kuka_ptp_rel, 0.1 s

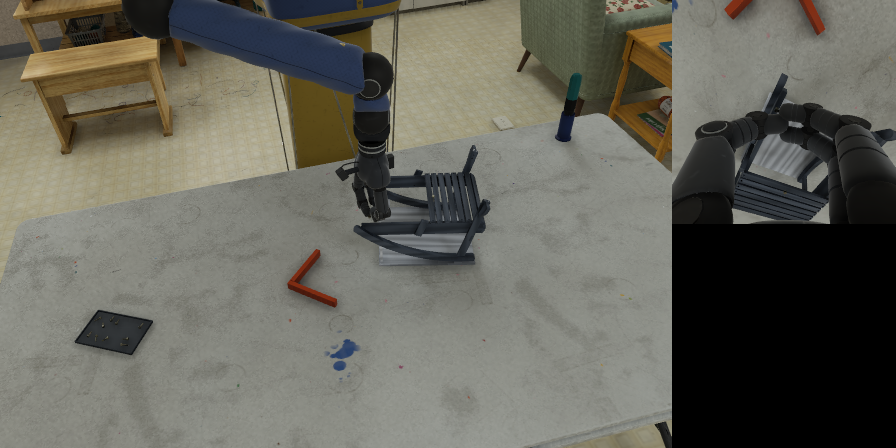R joints 87 25 -108 98 -72 -6 -25, 732 -70 145, 0 -1 -100, -99 -13 0, 0, tips 0 -6 158, 15 4 159, -15 6 159. Torso joints 847. Base. Camera 1738 -322 1038, -74 12 -66, 22 97 -7

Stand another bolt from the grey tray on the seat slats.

PTP_REL {A1 0.73, A2 -2.09, A3 -0.01, A4 -0.18, A5 -0.34, A6 0.72, A7 0.36}
SET_torso({t1 -8.1})
